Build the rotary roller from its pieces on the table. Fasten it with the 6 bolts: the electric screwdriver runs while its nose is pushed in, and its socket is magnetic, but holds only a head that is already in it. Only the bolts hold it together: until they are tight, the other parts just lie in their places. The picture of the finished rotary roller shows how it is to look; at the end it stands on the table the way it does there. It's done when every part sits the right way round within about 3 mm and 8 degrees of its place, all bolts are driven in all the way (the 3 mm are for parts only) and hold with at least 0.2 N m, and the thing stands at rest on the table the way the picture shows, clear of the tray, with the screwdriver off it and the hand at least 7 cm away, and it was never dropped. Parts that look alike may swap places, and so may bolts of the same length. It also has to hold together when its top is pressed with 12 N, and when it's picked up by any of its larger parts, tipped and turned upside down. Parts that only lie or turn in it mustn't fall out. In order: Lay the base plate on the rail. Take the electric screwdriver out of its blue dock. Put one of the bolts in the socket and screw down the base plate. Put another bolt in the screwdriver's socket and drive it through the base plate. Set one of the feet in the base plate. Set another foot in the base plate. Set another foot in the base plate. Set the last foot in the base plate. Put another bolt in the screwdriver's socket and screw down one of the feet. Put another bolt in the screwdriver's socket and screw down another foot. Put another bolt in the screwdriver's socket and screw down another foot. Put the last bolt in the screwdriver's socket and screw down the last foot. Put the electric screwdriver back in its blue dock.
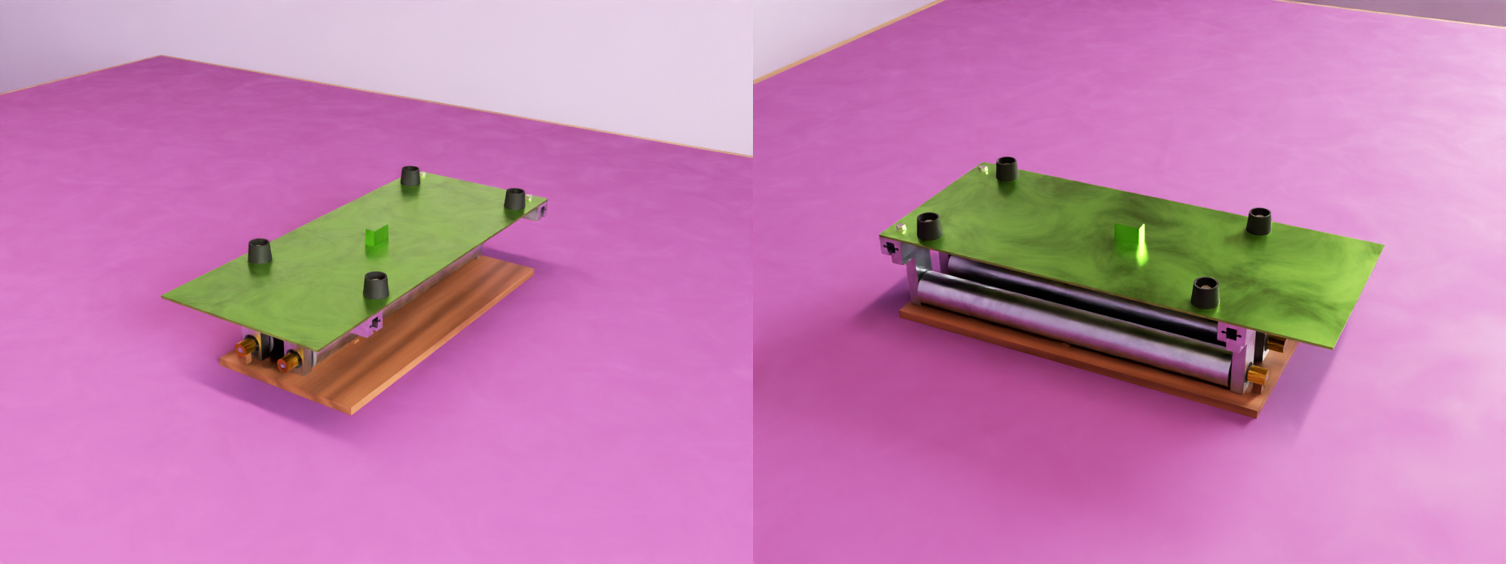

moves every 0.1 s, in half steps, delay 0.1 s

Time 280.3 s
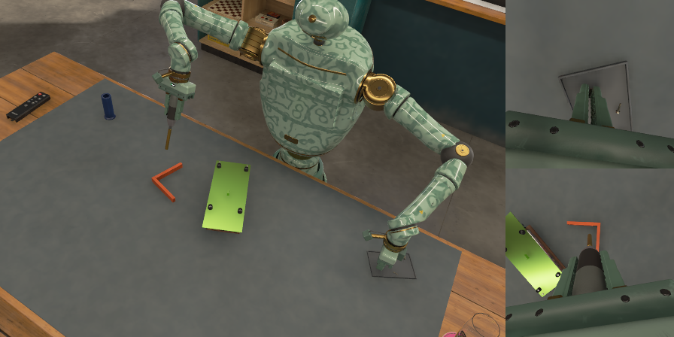C545 R459722526485595474416501554033e449668611 L634791434500600498549502587006e681705483

hold
hold
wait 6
L502498500
L500488502
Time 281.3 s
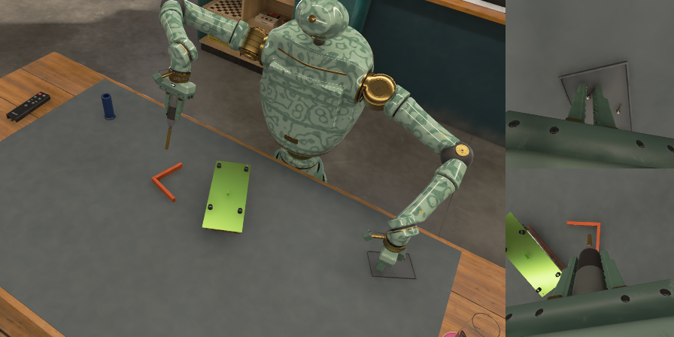C545 R459722526485595474416501554033e449668611 L634791434500600498549502587012e680705483

L499478506
L493476507
L491482509
L493490507
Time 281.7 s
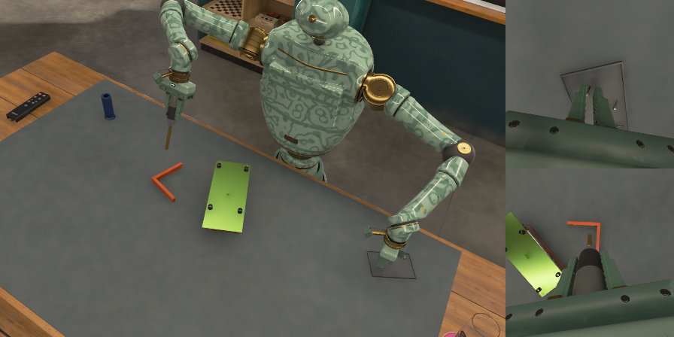C545 R459722526485595474416501554033e449668611 L633787435500600498549502587012e681704483

hold
hold
L500500500
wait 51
L502500500500504500497
